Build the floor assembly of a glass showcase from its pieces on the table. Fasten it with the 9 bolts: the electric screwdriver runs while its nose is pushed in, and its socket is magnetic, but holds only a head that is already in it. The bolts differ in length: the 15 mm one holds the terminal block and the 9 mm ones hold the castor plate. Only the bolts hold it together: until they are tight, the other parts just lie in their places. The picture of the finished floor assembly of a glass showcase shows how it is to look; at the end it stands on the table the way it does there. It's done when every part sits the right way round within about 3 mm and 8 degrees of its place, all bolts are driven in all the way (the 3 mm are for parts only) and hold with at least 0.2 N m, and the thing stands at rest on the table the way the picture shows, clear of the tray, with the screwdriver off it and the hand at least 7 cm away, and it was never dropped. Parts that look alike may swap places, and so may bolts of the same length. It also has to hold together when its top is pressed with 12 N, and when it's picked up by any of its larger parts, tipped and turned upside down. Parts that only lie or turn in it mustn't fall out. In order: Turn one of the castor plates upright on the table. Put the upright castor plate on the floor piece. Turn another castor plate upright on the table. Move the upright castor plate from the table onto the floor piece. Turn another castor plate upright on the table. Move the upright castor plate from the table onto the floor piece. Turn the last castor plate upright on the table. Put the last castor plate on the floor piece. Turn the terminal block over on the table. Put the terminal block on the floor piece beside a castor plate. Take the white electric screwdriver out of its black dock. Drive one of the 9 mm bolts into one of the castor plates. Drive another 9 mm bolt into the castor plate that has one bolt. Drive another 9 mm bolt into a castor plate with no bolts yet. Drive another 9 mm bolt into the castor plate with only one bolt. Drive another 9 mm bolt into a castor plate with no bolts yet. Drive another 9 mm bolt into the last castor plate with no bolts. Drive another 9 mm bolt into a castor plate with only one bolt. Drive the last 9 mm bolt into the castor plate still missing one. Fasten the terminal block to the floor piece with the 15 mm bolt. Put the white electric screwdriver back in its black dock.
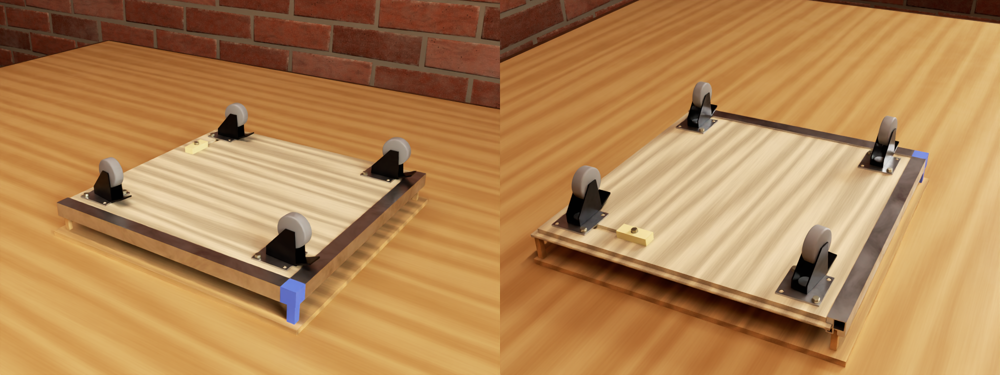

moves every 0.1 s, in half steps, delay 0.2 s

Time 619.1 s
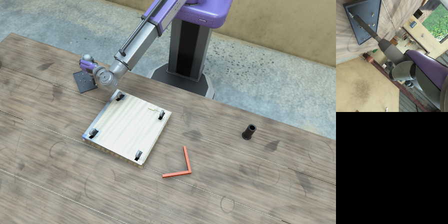C558 R416737478491505599402516490000t535564602i519532574m506529574r492526569l480527571e461718450

hold
hold
hold
hold
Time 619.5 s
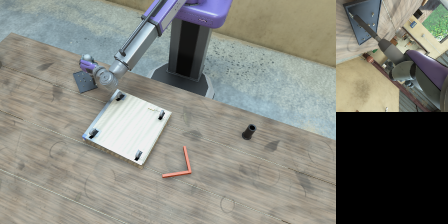C558 R416737478491505599402516490000t535564602i519532574m506529574r492526569l480527571e461718450

hold
hold
hold
hold
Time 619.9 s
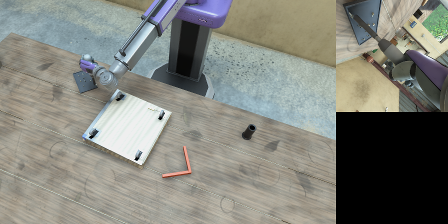C558 R416737478491505599402516490000t535564602i519532574m506529574r492526569l480527571e461718450

hold
Rl503500479
hold
hold
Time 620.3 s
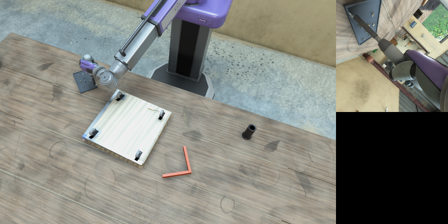C558 R416737478491505599402516490000t535564602i519532574m506529574r492526569l480527571e461718450

hold
Rr499503484
hold
Rl502499479
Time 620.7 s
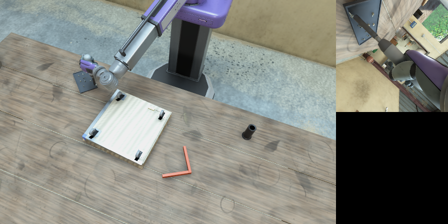C558 R416737478491505599402516490000t535564602i519532574m506529574r492526569l481527571e461718450

hold
hold
R500498502
R498498502
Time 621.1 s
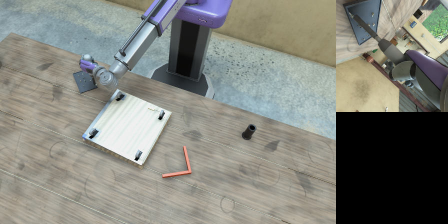C558 R416737478491505599402516490000t535564602i519532574m506529574r491526569l480527571e461718450

R498496500
R500494500
R502492502t499502499
R502490502
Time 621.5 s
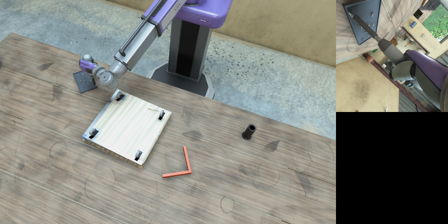C558 R415737477491504600402517490000t535564602i519532574m506529574r492526569l480527571e461718450

R504490502r500503484
R508490503t499502499
Rt499503499
R504496502
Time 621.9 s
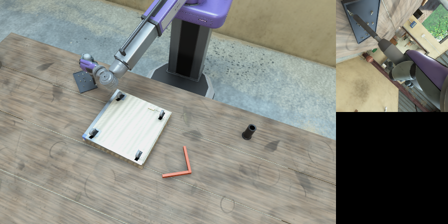C558 R416735478491504600402517490000t535564602i519532574m506529574r492526569l480527571e462717450

hold
Rt498503498
R500498502r499503484
hold
Rl503499478
hold
hold
hold
hold
Rt498503498l502499479
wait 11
Rr499503484
hold
hold
hold
Rt499503499
hold
hold
hold
hold
hold
hold
Rt498503498
hold
hold
R500500502
R500502502
R500504500
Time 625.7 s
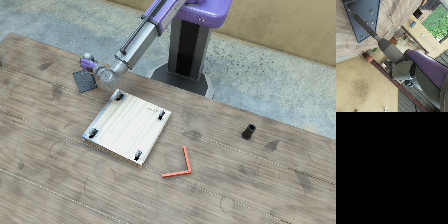C558 R417735478491504600402516490000t534565602i519532574m506529574r492526569l480527571e462717450

R500504500t498503498
hold
R502500502
R502500502
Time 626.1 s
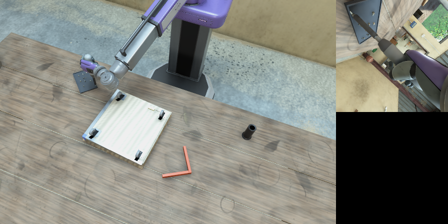C558 R417737478491504600402516490000t534566602i518532574m506529574r492526569l480527571e462718450

hold
hold
Rt499502498
hold
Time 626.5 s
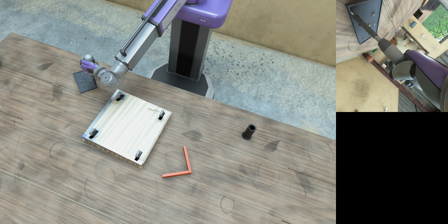C558 R417737478491504600402517490000t534566602i518532574m506529574r492526569l480527571e462718450

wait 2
Rt499502499
hold
Rt499502500
hold
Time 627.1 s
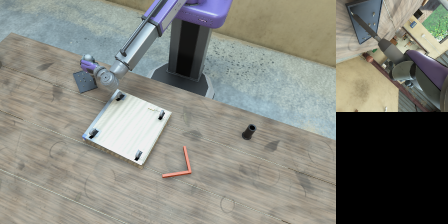C558 R417737478491504600402517490000t535566601i518532574m506529574r492526569l480527571e462718450

hold
hold
hold
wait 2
Rt498503498
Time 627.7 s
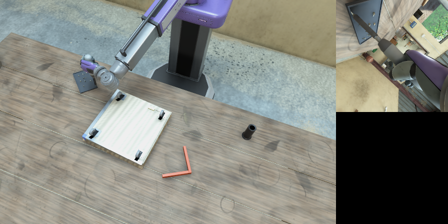C558 R417737478491504600402517490000t535565602i518532574m506529574r492526569l480527571e462718450

hold
hold
hold
hold
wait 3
